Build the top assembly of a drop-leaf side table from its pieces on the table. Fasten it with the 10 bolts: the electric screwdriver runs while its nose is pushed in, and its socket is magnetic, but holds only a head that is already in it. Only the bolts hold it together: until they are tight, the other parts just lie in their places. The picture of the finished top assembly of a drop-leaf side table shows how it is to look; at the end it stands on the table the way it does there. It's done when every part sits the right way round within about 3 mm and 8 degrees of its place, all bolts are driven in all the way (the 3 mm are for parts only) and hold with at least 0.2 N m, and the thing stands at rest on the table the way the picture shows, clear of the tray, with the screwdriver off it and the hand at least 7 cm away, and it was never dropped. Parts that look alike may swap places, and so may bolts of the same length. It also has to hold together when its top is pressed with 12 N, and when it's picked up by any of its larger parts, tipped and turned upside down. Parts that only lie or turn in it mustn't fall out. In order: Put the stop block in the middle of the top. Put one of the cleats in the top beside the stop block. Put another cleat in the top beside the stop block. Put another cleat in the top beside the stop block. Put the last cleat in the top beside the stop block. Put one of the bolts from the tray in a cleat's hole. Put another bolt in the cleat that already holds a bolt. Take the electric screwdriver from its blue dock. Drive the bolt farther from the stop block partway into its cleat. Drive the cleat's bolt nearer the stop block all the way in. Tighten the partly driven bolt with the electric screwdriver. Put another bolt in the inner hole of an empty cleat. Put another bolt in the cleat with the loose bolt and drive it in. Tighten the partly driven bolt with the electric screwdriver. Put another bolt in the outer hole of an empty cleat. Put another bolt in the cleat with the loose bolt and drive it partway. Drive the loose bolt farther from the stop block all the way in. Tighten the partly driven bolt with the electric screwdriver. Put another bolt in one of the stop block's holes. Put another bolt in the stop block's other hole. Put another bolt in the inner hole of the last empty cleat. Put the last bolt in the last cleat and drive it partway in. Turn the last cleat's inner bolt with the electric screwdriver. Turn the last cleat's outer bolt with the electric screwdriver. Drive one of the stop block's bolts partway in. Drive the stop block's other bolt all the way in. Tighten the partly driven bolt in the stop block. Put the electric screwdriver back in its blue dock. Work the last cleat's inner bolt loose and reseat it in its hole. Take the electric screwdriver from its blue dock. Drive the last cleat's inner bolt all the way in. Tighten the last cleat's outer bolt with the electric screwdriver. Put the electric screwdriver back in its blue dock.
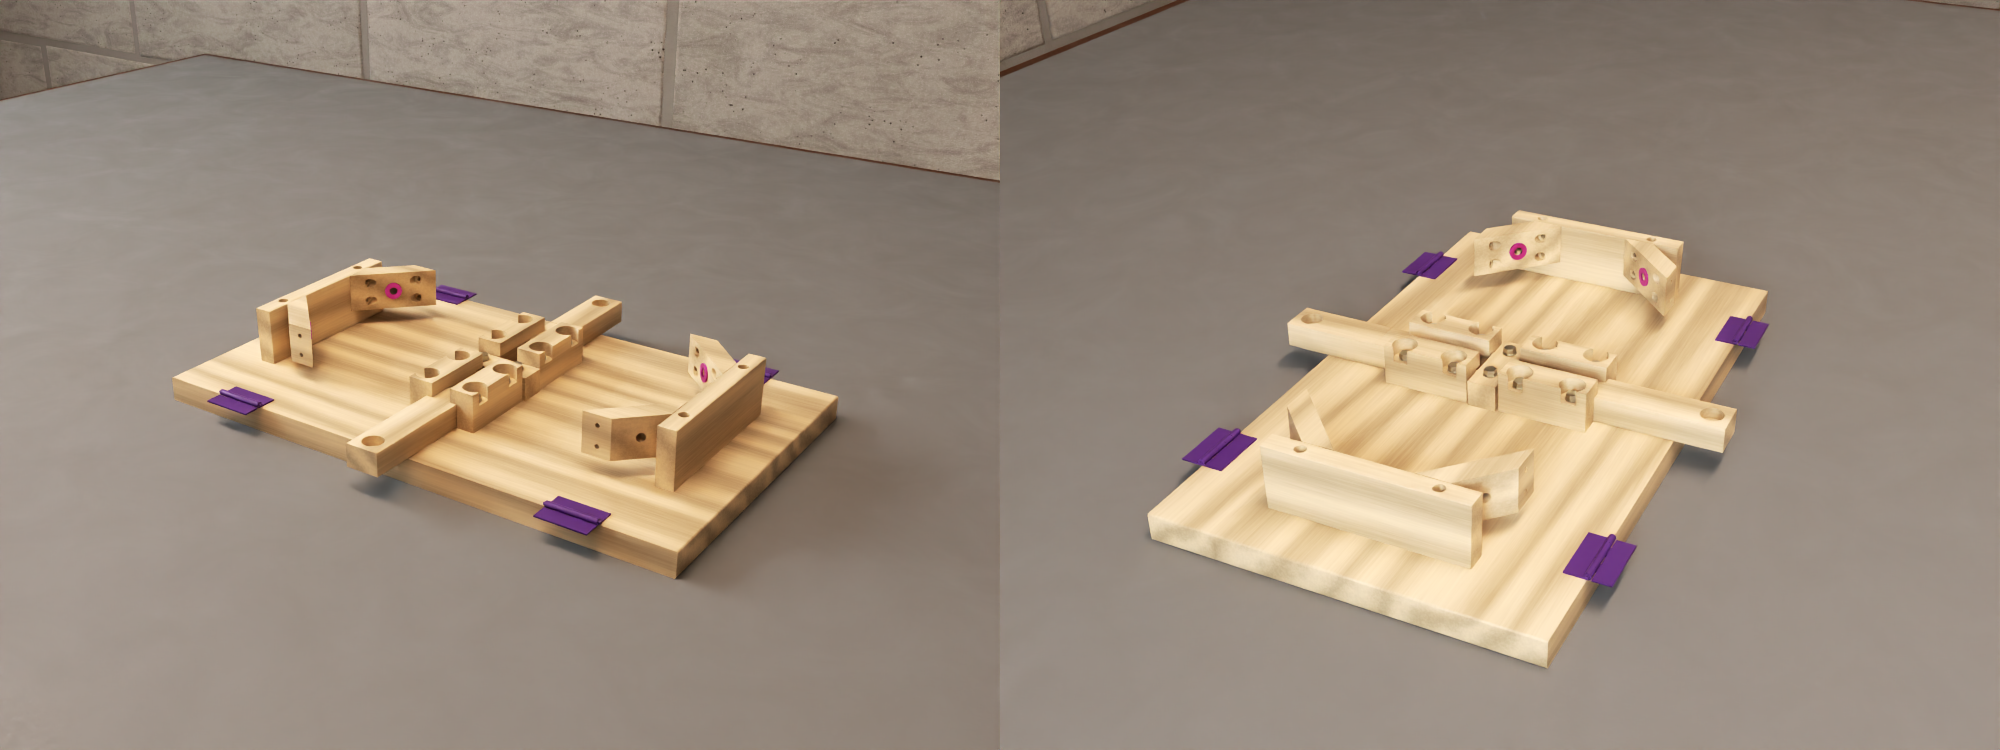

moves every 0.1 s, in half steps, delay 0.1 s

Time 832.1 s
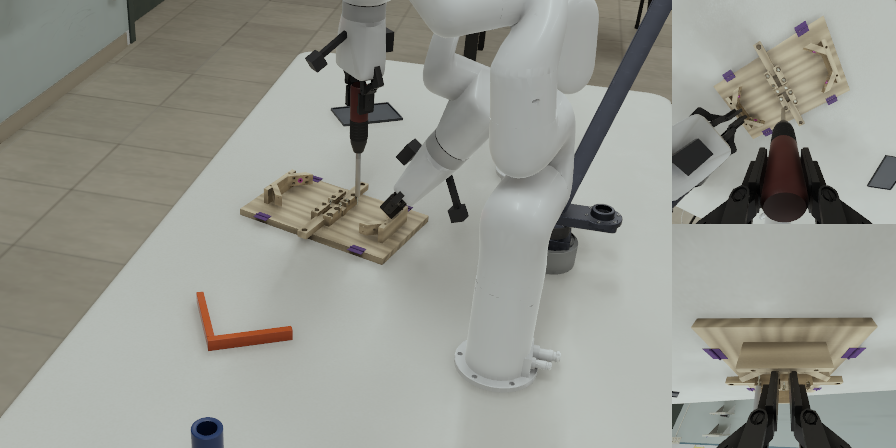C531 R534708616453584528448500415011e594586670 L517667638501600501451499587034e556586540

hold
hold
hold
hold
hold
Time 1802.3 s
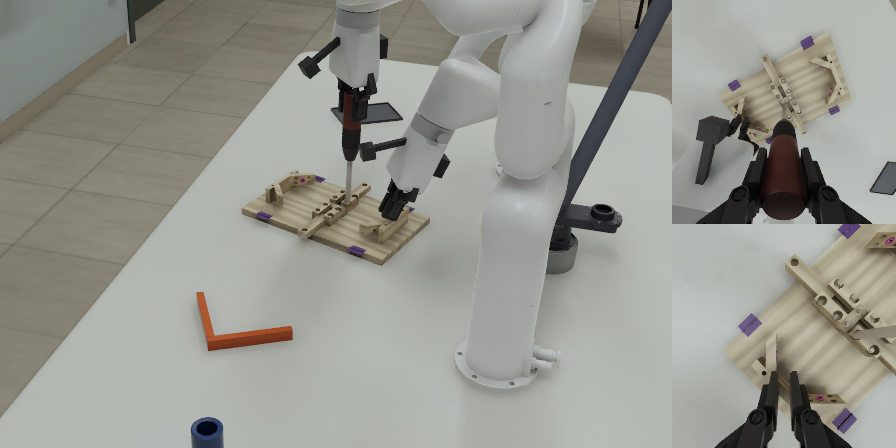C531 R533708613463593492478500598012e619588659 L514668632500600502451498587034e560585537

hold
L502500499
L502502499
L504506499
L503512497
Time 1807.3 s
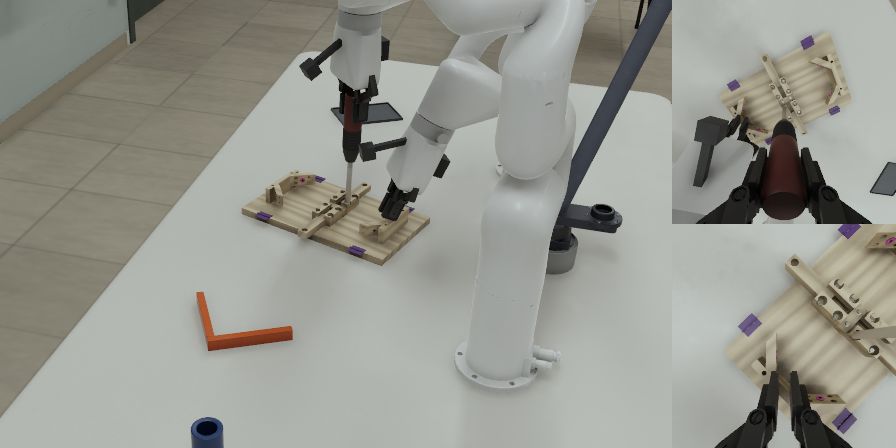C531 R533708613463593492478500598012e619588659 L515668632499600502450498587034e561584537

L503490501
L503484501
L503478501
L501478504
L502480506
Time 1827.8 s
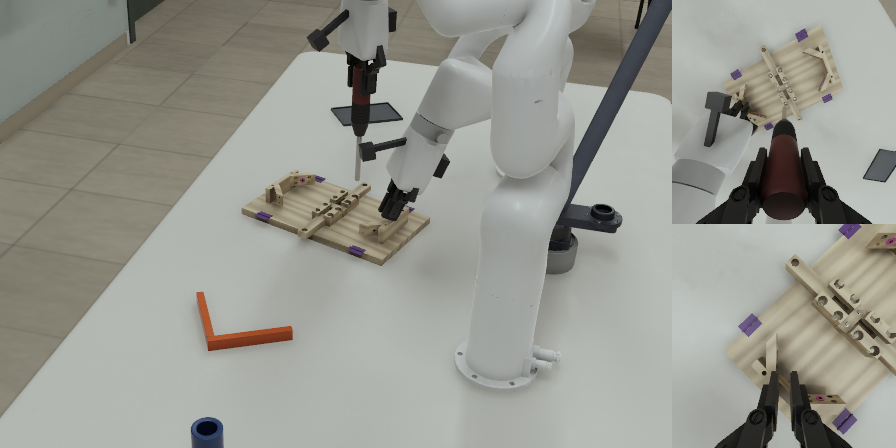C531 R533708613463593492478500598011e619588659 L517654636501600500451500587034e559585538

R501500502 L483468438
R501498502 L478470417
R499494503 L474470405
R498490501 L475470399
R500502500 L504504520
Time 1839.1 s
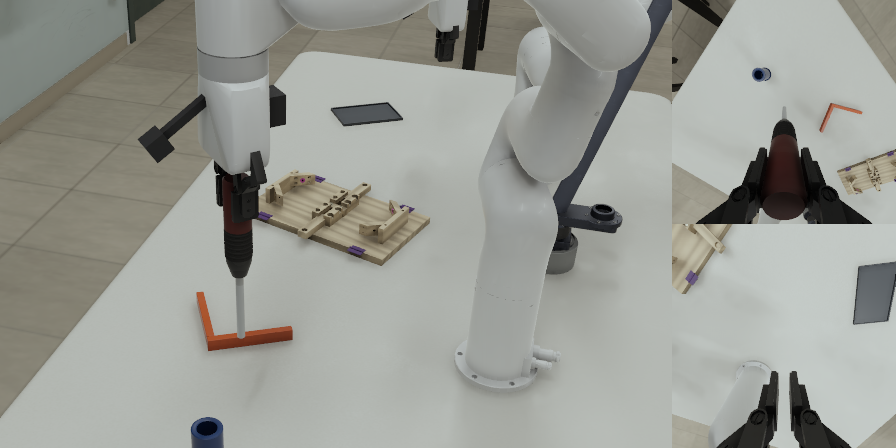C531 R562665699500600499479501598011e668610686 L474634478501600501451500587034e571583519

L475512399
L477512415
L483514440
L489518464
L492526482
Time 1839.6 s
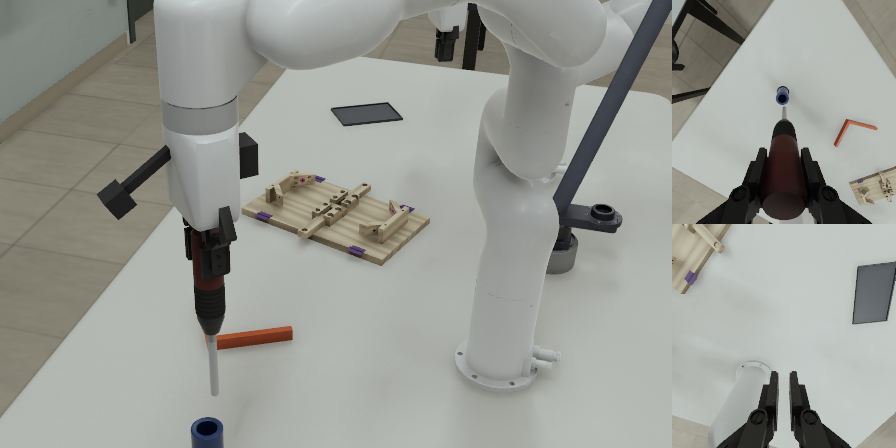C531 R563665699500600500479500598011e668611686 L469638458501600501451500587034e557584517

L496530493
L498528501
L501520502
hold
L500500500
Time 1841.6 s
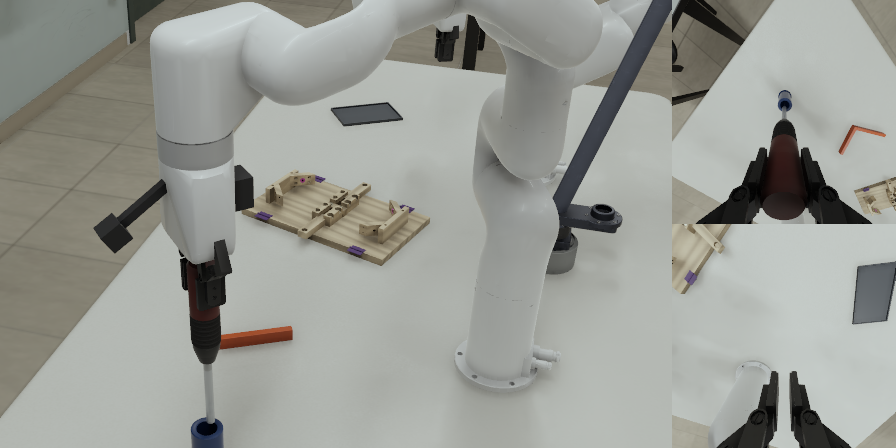C531 R563665699500600500479500598011e668611686 L468647458501600501451500587034e557584517

L499556503
L498562501
L500564500
L497560499
L497554499
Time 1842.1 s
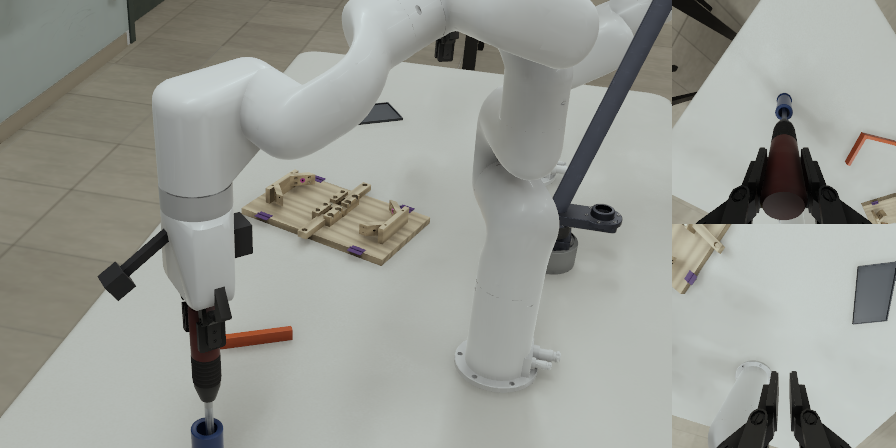C531 R562665699500600500479500598011e668611686 L468665458501600501451500587034e555584517

L499548498
L501536497
L499524498
L497514499
L500514500
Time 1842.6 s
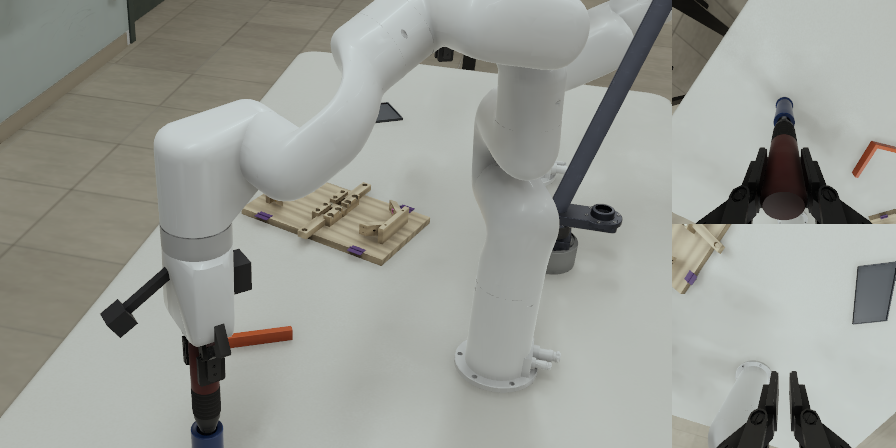C531 R562665699500600500479500598011e668611686 L467672457501600501451500587034e553585516

L501512502
L500506500
hold
L501502502
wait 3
L501504502502500499516
hold
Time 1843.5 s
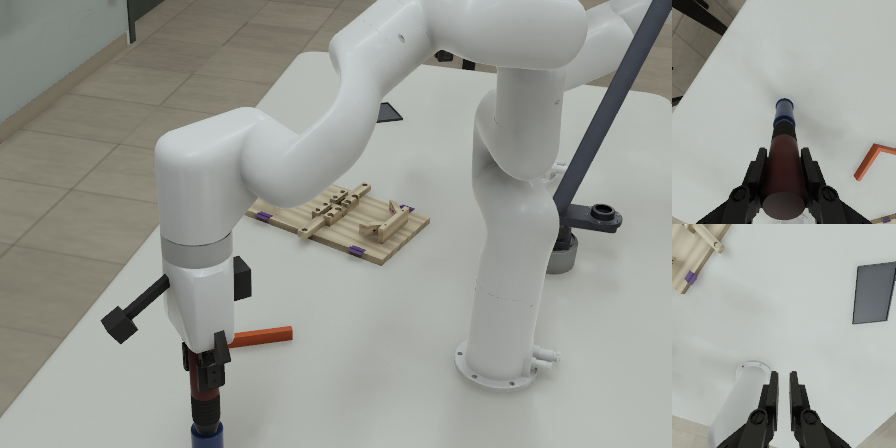C531 R563665699500600500479500598011e668611686 L467674457501600500451500587034e553585516

hold
L500500500500500500500
L499498498
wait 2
L500496500
L500490500
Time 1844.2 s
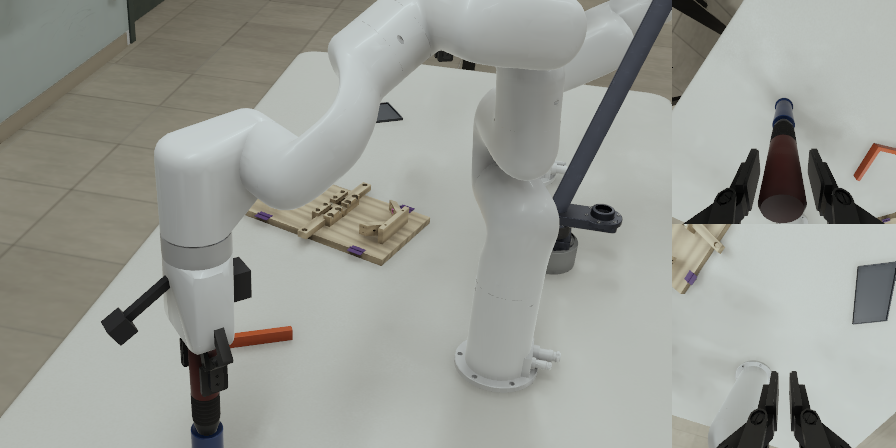C531 R562665699500600500479500598011e668611686 L468674458501600501451500587050e553585516

L499474498
L499458498
L499442498
L500440500
L498442501
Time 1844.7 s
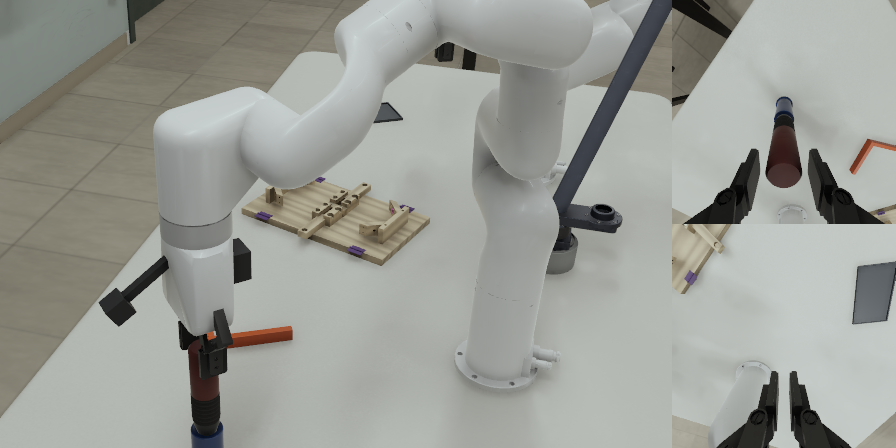C531 R562665699500600500479500598011e668611686 L468665457501600501451500587050e555585517

L500452500
L501466502
L500480500
hold
hold
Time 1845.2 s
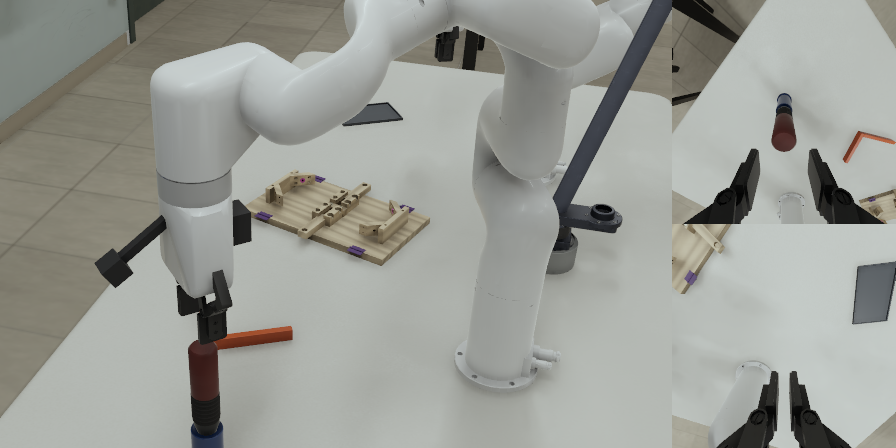C531 R562665699500600500479500598011e668611686 L467655458501600501451500587050e556584517

hold
hold
hold
hold
hold
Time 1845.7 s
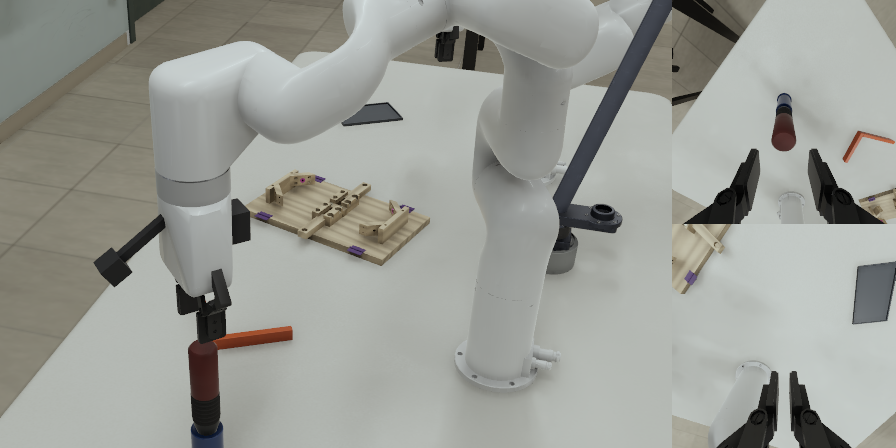C531 R563665699500600500479500598011e668611686 L467655457501600501451500587050e556584517

hold
hold
hold
hold
hold
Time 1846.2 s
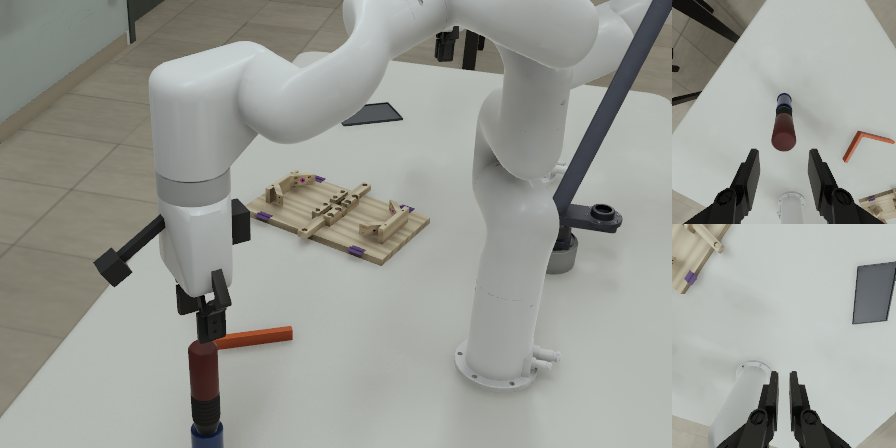C531 R563665699500600500479500598011e668611686 L467655457501600501451500587050e556584517

done
